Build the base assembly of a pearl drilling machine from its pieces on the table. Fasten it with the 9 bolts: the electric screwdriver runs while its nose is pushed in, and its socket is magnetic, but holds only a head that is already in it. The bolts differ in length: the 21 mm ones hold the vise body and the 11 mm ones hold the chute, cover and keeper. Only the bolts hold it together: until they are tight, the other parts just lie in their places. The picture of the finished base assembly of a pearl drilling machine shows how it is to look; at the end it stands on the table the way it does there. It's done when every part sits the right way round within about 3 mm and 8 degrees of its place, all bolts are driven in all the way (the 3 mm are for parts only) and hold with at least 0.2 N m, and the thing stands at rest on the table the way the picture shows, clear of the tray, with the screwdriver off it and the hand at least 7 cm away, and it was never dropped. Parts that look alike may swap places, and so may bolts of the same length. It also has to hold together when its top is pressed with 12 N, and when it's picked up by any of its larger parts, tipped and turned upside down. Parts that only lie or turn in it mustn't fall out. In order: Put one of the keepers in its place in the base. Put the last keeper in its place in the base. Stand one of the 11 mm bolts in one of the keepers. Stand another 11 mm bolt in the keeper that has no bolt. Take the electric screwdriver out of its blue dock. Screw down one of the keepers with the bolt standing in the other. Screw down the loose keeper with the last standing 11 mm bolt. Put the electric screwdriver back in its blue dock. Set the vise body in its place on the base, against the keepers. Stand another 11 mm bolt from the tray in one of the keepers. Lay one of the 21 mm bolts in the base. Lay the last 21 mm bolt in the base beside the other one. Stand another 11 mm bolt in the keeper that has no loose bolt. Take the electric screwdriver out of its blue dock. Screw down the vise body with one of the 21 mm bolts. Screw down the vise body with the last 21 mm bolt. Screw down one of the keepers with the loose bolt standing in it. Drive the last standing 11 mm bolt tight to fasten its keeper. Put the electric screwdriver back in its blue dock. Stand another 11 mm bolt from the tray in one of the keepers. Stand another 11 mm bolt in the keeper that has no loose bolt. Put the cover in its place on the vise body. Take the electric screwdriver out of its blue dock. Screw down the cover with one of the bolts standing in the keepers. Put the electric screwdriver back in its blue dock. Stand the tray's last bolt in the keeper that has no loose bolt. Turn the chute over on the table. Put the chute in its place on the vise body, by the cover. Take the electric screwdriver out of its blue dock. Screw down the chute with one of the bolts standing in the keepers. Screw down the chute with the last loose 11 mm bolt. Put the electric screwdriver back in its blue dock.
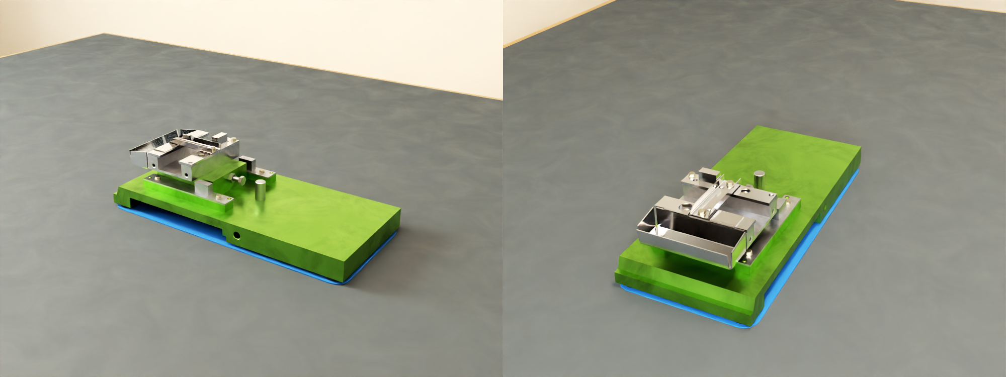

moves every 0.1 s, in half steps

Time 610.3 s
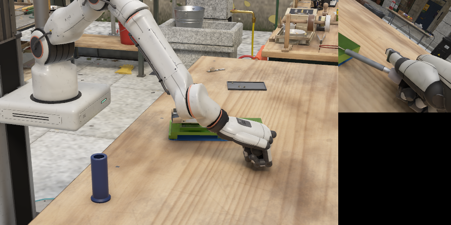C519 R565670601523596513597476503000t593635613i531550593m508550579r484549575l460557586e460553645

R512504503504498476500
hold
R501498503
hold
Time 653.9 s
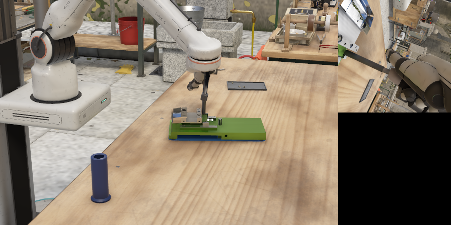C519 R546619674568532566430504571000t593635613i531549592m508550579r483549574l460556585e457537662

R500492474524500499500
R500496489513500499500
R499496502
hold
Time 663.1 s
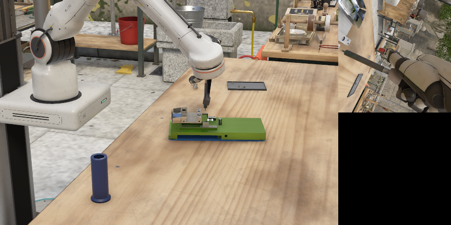C519 R548612672568524569429496571000t593635613i531549592m508550579r483549574l460556585e458540659

hold
hold
hold
hold
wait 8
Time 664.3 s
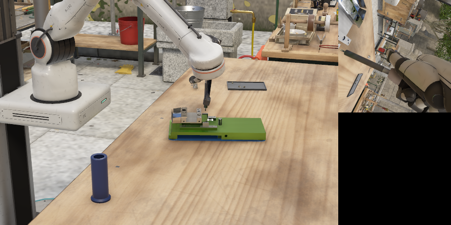C519 R548613672568524569429496571000t593635613i531549592m508550579r483549574l460556585e458540659

hold
hold
hold
hold
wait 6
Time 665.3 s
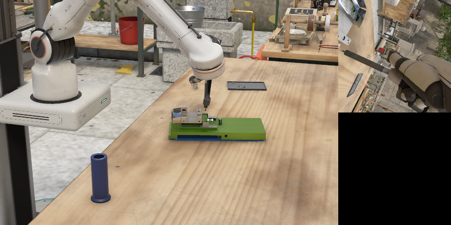C519 R548613672568524569429496571000t593635613i531549592m508550579r483549574l460556585e458540659

hold
hold
hold
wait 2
R501492507493500501500
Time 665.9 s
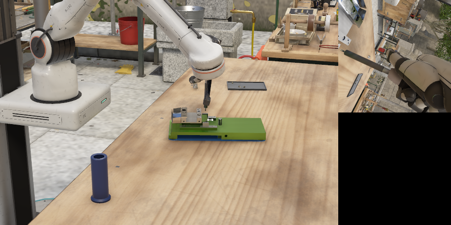C519 R548613672568524569429496571000t593635613i531549592m508550579r483549574l460556585e458540659

R507480520482500501500
R511480535473500502500
R514496545464500502500
R513518542464500502500
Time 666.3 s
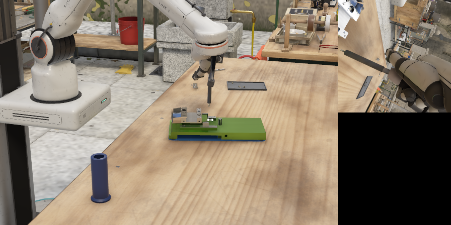C519 R551612679568538563429511570000t593635613i531549592m508550579r483549574l460556585e455534667

R509532534470500500500
R503536519480500500500
R499532508
R495522502495502502500
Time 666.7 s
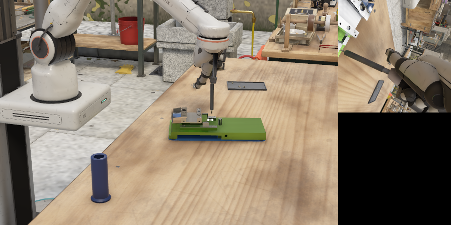C519 R552620682568544559429519568000t593635613i531549592m508550579r483549574l460556585e455532671

R496508500
hold
hold
hold
hold
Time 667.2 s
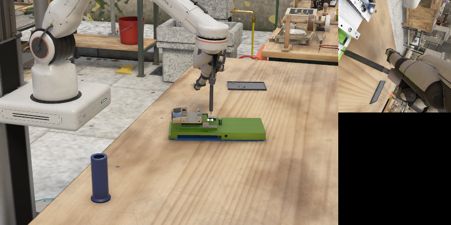C519 R552621682568545558430519568000t593635613i531549592m508550579r483549574l460556585e454532671

hold
hold
hold
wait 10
R498498499
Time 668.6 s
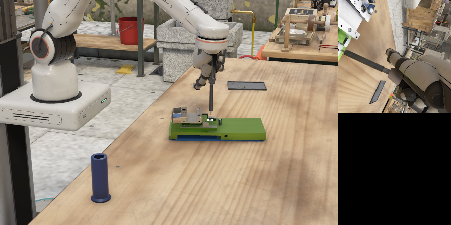C519 R552621682568545558430519568000t593635613i531549592m508550579r483549574l460556585e454532671

R501500498
R501502498
R498502499
R496500500
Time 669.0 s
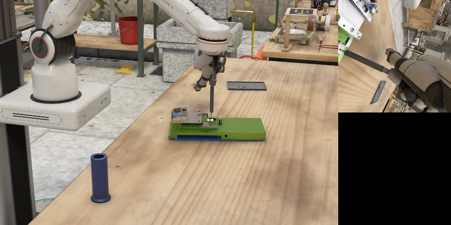C519 R552622682568545558429519568000t593635613i531549592m508550579r483549574l460556585e455532671

R496500498
R498500499
R498500499
R498500499
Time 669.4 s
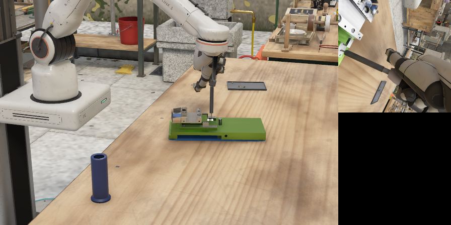C519 R552623682568545558430519568000t593635613i531549592m508550579r483549574l460556585e455532671

R498502499
R498502499
R498498499
hold
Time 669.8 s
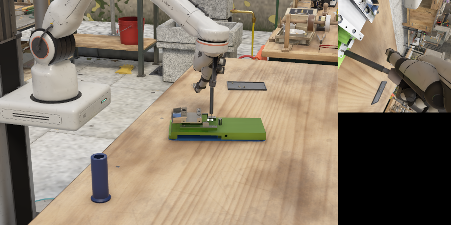C519 R552623682568545558430519568000t593635613i531549592m508550579r483549574l460556585e455532671

R497496501
hold
hold
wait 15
R499498502
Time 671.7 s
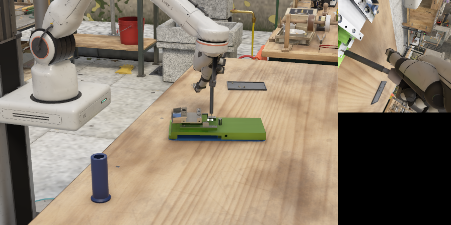C519 R552623682568545558430519568000t593635613i531549592m508550579r483549574l460556585e455532671

hold
R499500502
R497500501
R497500501
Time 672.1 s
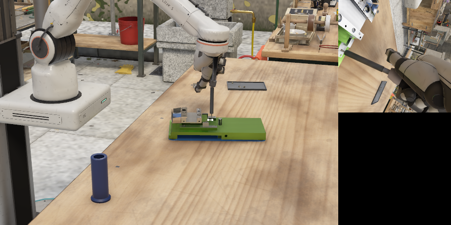C519 R552623682568545558430519568000t593635613i531549592m508550579r483549574l460556585e455532671

R497500503
R498498504
hold
R497498501
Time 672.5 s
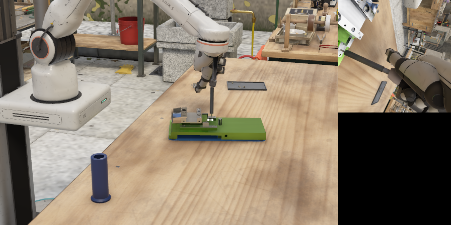C519 R553623683568545558429519568000t593635613i531549592m508550579r483549574l460556585e455532671

R497498501
R498498504
hold
hold
